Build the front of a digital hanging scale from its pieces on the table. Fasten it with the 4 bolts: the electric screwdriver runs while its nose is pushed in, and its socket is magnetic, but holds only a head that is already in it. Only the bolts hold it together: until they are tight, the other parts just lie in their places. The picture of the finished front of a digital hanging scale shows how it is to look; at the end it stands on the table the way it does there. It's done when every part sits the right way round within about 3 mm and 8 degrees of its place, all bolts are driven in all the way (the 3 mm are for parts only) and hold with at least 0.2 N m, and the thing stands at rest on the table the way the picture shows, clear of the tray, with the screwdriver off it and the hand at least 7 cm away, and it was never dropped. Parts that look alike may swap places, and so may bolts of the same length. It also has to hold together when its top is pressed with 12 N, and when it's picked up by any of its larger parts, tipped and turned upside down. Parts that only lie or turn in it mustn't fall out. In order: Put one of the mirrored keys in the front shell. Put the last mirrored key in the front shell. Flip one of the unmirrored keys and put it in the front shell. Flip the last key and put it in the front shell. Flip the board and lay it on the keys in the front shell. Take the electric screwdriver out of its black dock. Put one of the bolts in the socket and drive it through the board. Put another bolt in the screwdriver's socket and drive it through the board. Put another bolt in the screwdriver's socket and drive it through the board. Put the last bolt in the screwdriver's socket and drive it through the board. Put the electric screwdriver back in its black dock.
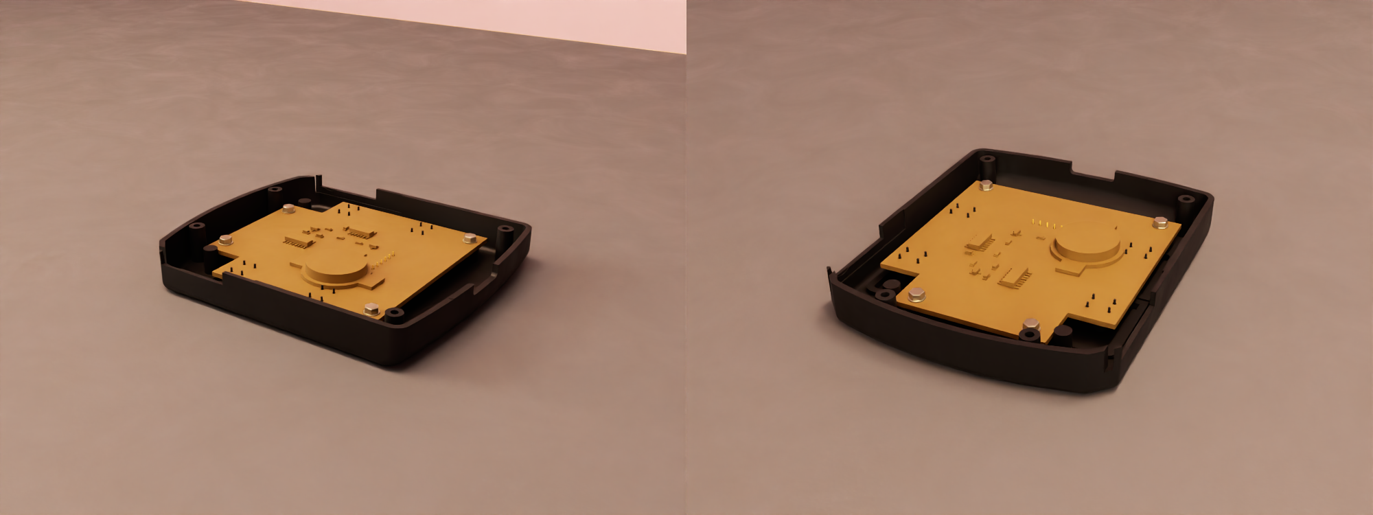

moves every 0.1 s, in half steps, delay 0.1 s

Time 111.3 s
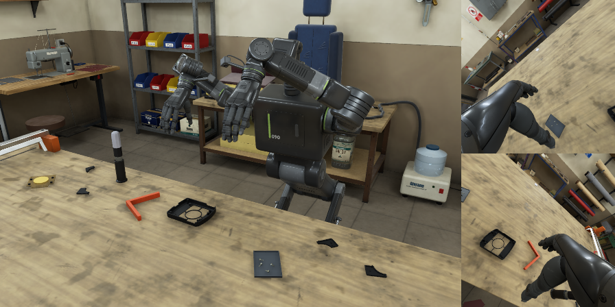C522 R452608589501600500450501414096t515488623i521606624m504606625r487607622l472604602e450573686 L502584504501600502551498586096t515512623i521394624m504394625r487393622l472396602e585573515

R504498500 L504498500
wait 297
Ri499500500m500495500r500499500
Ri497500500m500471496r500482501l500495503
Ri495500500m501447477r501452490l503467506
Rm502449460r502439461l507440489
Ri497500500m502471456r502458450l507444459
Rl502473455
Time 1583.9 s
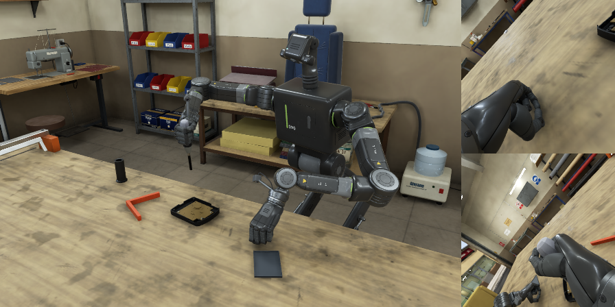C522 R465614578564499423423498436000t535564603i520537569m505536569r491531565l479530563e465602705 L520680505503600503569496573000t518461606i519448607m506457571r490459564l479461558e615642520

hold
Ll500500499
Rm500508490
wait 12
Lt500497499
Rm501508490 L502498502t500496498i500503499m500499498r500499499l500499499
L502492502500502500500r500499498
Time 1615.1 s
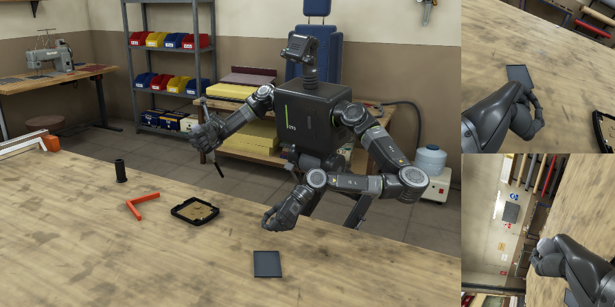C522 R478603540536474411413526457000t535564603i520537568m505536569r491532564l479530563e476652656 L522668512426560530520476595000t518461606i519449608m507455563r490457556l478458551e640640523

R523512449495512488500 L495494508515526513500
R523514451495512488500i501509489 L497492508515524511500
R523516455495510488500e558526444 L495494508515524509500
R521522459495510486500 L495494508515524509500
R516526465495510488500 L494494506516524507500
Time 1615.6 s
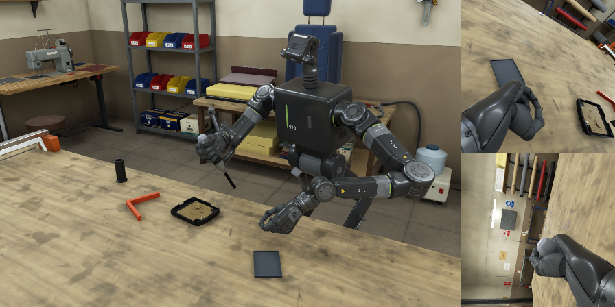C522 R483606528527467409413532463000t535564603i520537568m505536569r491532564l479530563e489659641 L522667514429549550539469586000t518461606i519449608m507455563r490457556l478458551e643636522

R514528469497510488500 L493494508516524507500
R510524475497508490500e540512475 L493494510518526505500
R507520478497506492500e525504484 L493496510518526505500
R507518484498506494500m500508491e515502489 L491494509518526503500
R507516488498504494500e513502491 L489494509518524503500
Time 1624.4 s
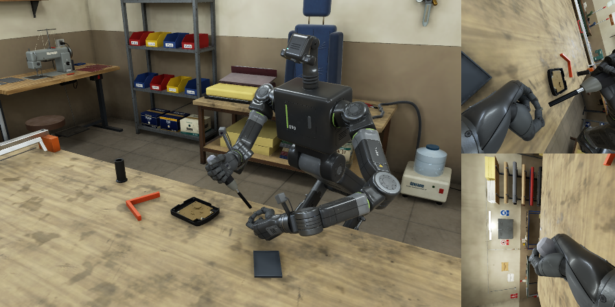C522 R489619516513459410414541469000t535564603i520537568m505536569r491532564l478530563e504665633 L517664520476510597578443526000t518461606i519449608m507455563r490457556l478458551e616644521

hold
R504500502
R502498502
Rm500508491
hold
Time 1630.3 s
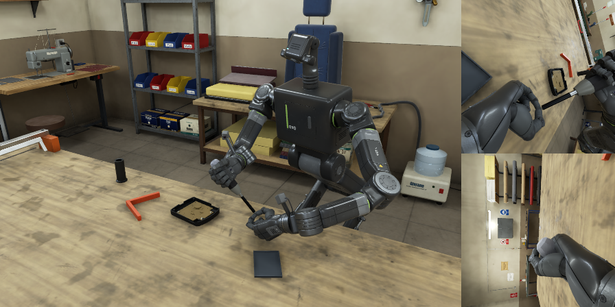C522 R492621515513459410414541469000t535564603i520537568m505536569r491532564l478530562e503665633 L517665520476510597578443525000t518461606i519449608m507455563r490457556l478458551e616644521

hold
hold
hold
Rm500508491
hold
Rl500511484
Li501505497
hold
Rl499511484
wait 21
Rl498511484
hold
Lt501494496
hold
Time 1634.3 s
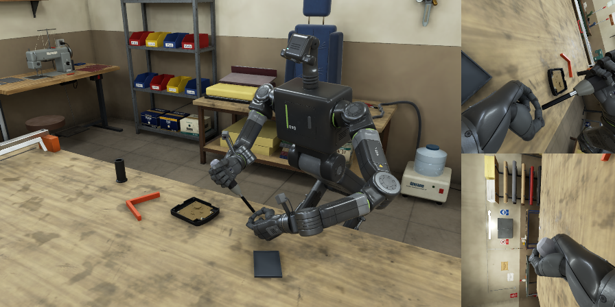C522 R491622515513459410414541469000t535564603i520537568m505536569r491532564l478530563e503665634 L517665520476510597578443525000t518461606i519449608m507455563r490457556l478458551e616644521

L502494502484478505500
L502494502482476505500
R502496502 L502494502480474505500
R502494500 L502494504480474507500e550484499
R500494500 L502494504480474507500
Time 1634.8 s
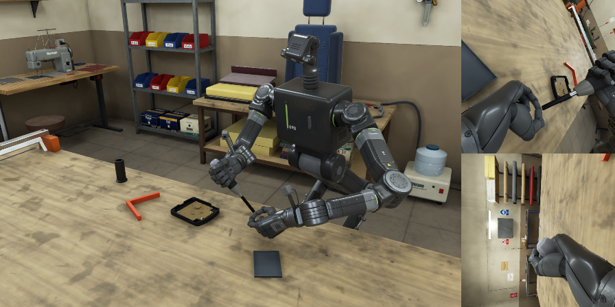C522 R491621515513459410414541469000t535564603i520537568m505536569r491532564l479530563e502665634 L517664520460521589574450545000t517461606i519449608m507455563r490457556l478458551e626643521

L504496504478472506500
L504496504478470506500
R500496504 L502498504478470506500
L502496504478470506500
L502496506476470506500
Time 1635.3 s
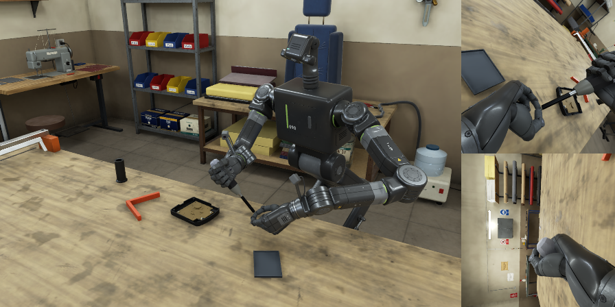C522 R491621515513459410414541469000t535564603i520537568m505536569r491532564l479530563e503665633 L517664519440533573563464569000t518461606i519449608m507455563r490457556l478458551e637638521

L503496508478472506500
R502496502l500511484 L501498508478472506500e514540523
R502496502 L500498506478472506500
Rr498511489 L500498504477470508500
R500496504 L500496502477470508500
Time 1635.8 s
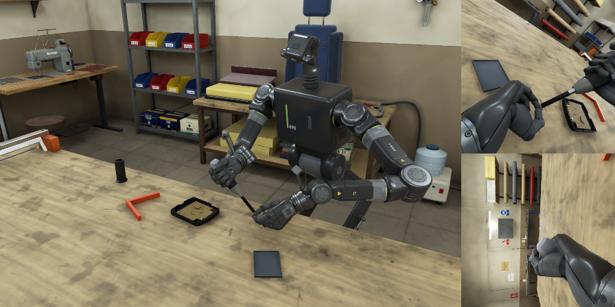C522 R491621515513459410414541469000t535564603i520537568m505536569r491532564l479530563e503665633 L517664520424541550547482586000t518461606i519449608m507455563r490457556l478458551e642642525

L500496502480472507500
R502496504l499511484 L500496502480472507500
L498498502480474507500
L500496502482474507500
R502498502 L500496502482476505500
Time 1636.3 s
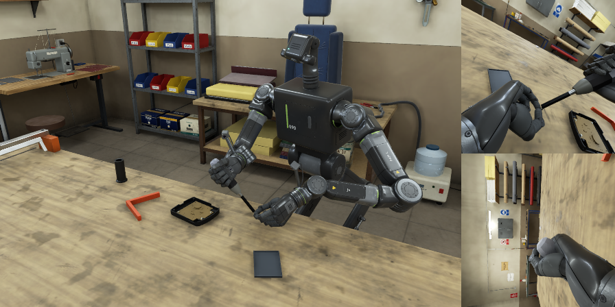C522 R491621515513459410414541469000t535564603i520537568m505536569r490532564l479530563e503665634 L517664519413542524527500596000t518461606i519449608m507455563r490457556l478458551e641658535

L500496504486482503500t502494497
L500496504492490501500
L498496502
Rr499511489
hold
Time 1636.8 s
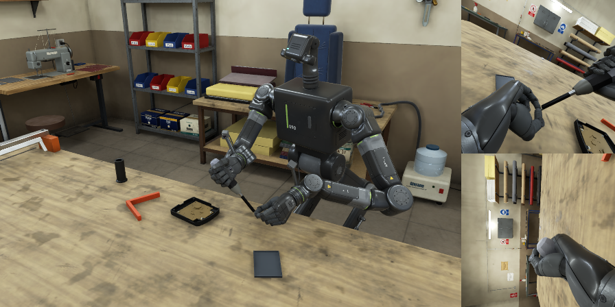C522 R491621515513459410414541469000t535564603i520537568m505536569r490532564l479530563e503665634 L517664519409541510515510598000t517461606i519449608m507455563r490457556l478458551e639666542

hold
Rl499510484
Rr499511488
hold
hold
hold
hold
hold
hold
hold
hold
hold
hold
Li501505496
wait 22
Rm500508490
hold
hold
hold
hold
hold
hold
hold
Rm500508491
Rl500511483
hold
hold
hold
R500498504
R500496506
Rl499511484
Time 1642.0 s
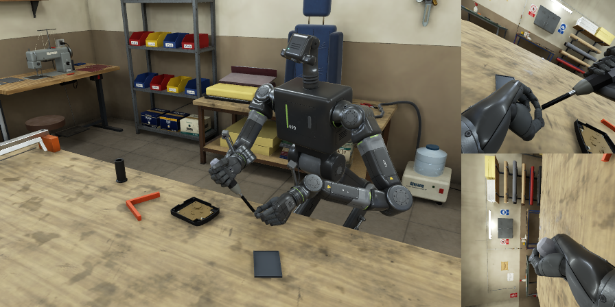C522 R491621515513459410414541469000t535564603i520537568m506536568r491532564l479530562e503665634 L517664519409541510515510598000t517461606i519449608m507455563r490457556l478458551e639666542

R498496502 Lt502494498
L500498502
R498496502
hold
R500496506
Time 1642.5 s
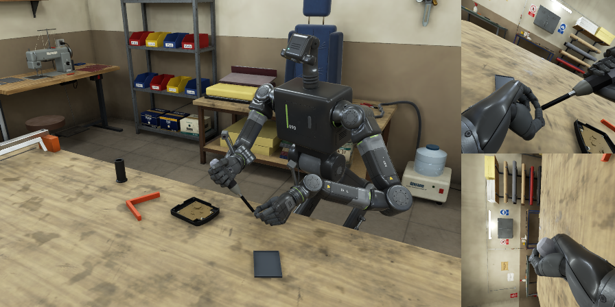C522 R491621515513459410414541469000t535564603i520537568m506536568r491532564l479530562e503665634 L516664519409541510515510598000t519461607i519449608m507455563r490457556l478458551e638666542

R502494506m499508491e508506499
hold
R504494504
hold
R502496502
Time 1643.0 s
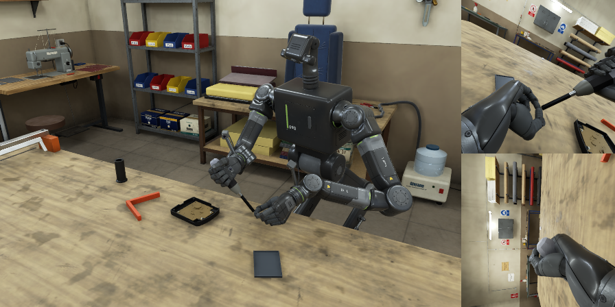C522 R491621516513458410414541469000t535564603i520537568m505536568r491532564l479530562e504666634 L516664519410542510515510598000t519461607i519449608m507455563r490457556l478458551e638666542

Rm500508491
hold
R500496502
hold
R500496502
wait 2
Lt500494497
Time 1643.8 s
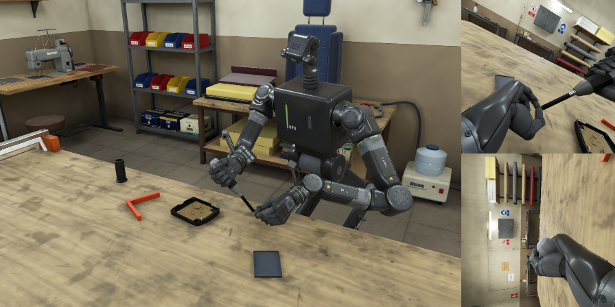C522 R491621516513458410414541469000t535564603i520537568m505536568r491532564l479530562e504666634 L516664519410542510515510598000t519461607i519449608m507455563r490457556l478458551e638666542

Rl499510484
hold
hold
hold
hold
hold
Rm500508491
Lt500494496
hold
Rl499511484
hold
hold
Li501505497
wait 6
Lt499494496
hold
hold
hold
hold
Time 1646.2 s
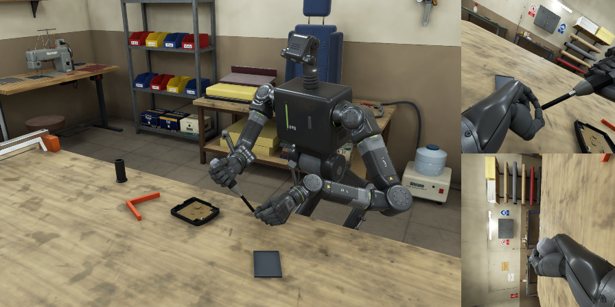C522 R491621516513459410414541469000t535564603i520537568m505536568r491532564l478530562e504666634 L516664519410542510515510598000t518461606i519449608m507455563r490457556l478458551e638666542

hold
hold
hold
hold
hold
hold
Rl500511484
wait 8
Rl499511485
Rm501509492
hold
hold
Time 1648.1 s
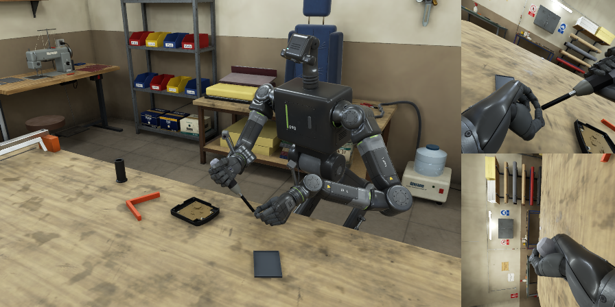C522 R491621516513459410414541469000t535564603i520537568m506536569r491532564l479530563e504666634 L516664519410542510515510598000t518461606i519449608m507455563r490457556l478458551e638666542

Rm500508491
hold
hold
hold
hold
Rm499508491
hold
hold
Rl499510484
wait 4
R502496502e494494500 L500498502506506498500
R502498500e490492499 L498498500512514497500
Rm500508490 L498496500516522495500
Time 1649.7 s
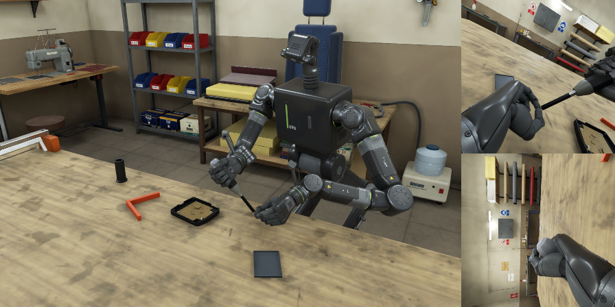C522 R491621516513459410414541469000t535564603i520537568m505536569r491532564l478530563e504666634 L516664519410542513517507598000t518461606i519449608m507455563r490457556l478458551e639665541

L500498500516524495500
L500496500518526493500
R502494502500500498500 L500498502520526493500
L500498500520528493500
L500498502522530494500
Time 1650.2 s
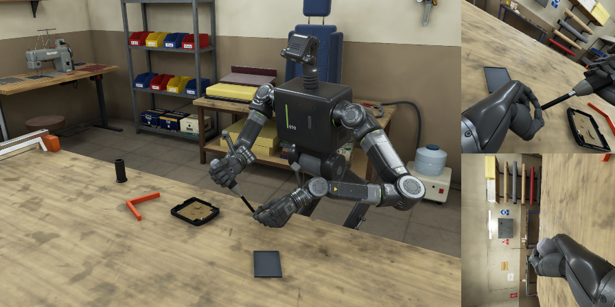C522 R491621515513459410414541469000t535564603i520537568m505536568r491532564l478530563e503665634 L516664519416542534535493594000t517461606i519449608m507455563r490457556l478458551e642652531

L500498502523530492500
L500498500523528492500
L500500498521526491500
R500496504 L500500498520526493500
R500496504 L500500498522528494500
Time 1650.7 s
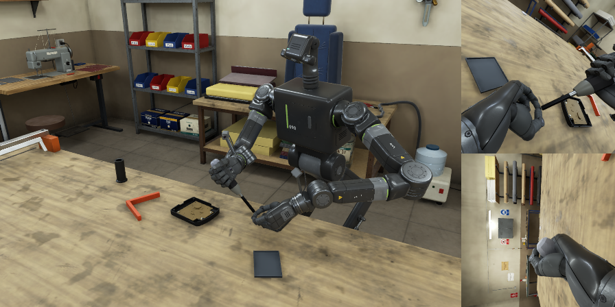C522 R492621515513459410414541469000t535564603i520537568m505536568r491532564l478530563e503665634 L516664519431538562555473579000t518461606i519449608m507455563r490457556l478458551e641636522

R502496502 L500498502522530494500
L498496504522530494500
R500496500 L498496504522530494500
L496496504522530494500
R500498502 L496496504522528496500
